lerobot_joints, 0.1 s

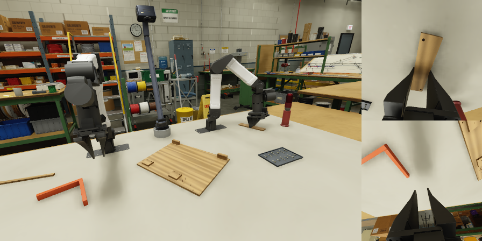R joints 0 0 100 62 90 0, 366 -302 902, 31 -1 -95, 1 100 0, 26. L joints -64 1 128 44 84 -42, 159 531 773, 14 6 -99, -37 93 0, 34. Camera 891 -222 1161, -88 34 -33, 38 93 -5
{"right_j1.pos": -0.3, "right_j2.pos": -0.1, "right_j3.pos": 99.6, "right_j4.pos": 62.3, "right_j5.pos": 90.3, "right_j6.pos": 0.0, "right_grip.pos": 35, "left_j1.pos": -64.3, "left_j2.pos": 1.4, "left_j3.pos": 127.6, "left_j4.pos": 44.3, "left_j5.pos": 84.0, "left_j6.pos": -42.1, "left_grip.pos": 45}

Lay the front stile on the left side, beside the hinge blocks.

{"right_j1.pos": -0.4, "right_j2.pos": -0.1, "right_j3.pos": 99.6, "right_j4.pos": 62.3, "right_j5.pos": 90.3, "right_j6.pos": 0.0, "right_grip.pos": 43, "left_j1.pos": -64.3, "left_j2.pos": 1.4, "left_j3.pos": 127.6, "left_j4.pos": 44.3, "left_j5.pos": 84.0, "left_j6.pos": -42.1, "left_grip.pos": 32}
